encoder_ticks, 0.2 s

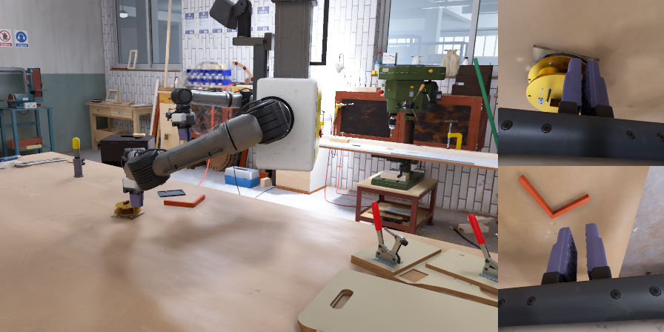R joints 87 60 -83 106 95 -98 66, 490 -330 264, -8 3 -100, -34 -94 0, 14. L joints 66 9 -81 72 66 -87 57, 565 -9 60, 1 -1 -100, 9 100 0, 5. Torso joints 313. Base. Camera -161 1422 557, 20 -95 -22, -98 -21 1
3042,2731,1109,3249,3125,938,2797,14,2796,2154,1129,2868,2794,1062,2692,5,313,0,0,2048

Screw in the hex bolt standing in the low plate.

3043,2731,1109,3249,3125,938,2797,14,2812,2163,1102,2870,2817,1077,2386,6,313,0,0,2048
